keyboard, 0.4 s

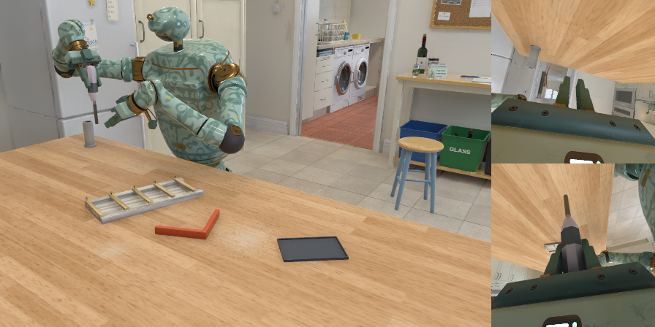R -544 248 1542, 40 85 -36, 67 0 74, 33. L -455 362 1416, -77 56 30, -37 -1 -93, 13. Base. Camera 1286, 0 33 94, 100 -1 0

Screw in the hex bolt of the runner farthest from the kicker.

R> x10 B 36 91 0.3
